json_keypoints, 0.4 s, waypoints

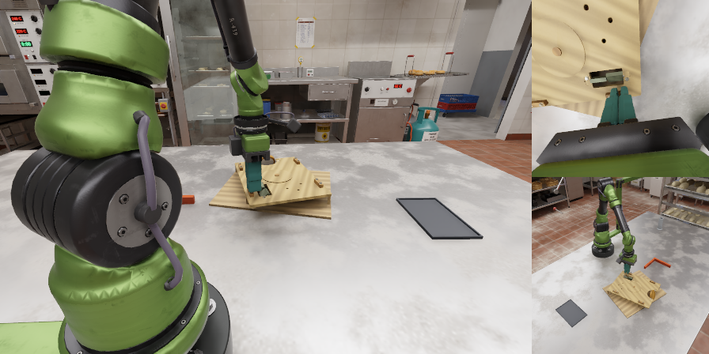R 320 -108 63, 0 0 -100, -97 -26 0, 5. Camera -174 -122 314, 90 -2 -43, -3 -100 -1
{"arm": {"points": [320.2, -107.9, 183.1, 331.8, -104.9, 63.1, 307.6, -111.5, 63.2]}}

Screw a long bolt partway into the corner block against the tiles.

{"arm": {"points": [316.9, -109.2, 183.1, 329.7, -111.0, 63.0, 303.4, -107.2, 63.1]}}
